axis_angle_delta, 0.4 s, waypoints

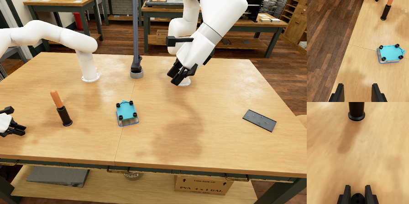R 597 -489 794, -26 59 -77, 91 41 1, 20. L 575 238 1120, 15 -55 -82, -96 -26 0, 40. Camera 1093 190 1427, -76 -5 -64, -7 100 1

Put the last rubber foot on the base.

right position: 0.5 1.4 2.5; rotation: -0.28 0.58 -0.77 5.0; gripper: 0.0
left position: 0.1 -0.6 2.4; rotation: -0.17 0.53 0.83 4.7; gripper: 4.3
